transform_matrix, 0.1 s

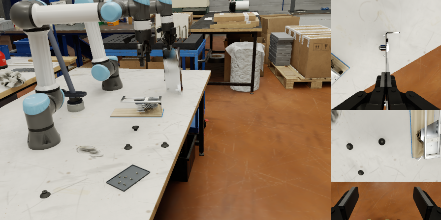R 525 -198 352, 0 0 -100, 0 100 0, 85. L 521 317 316, 6 2 -100, 55 83 5, 1. Camera 982 -1584 703, -24 89 -38, 97 24 -4
right matrix: -1.000 0.000 0.002 0.525 0.000 1.000 -0.001 -0.198 -0.002 -0.001 -1.000 0.352; gripper: 0.085
left matrix: -0.830 0.554 0.055 0.521 0.556 0.831 0.018 0.317 -0.036 0.046 -0.998 0.316; gripper: 0.001

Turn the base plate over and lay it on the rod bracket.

left matrix: -0.797 0.589 0.135 0.529 0.603 0.788 0.122 0.331 -0.034 0.179 -0.983 0.313; gripper: 0.000
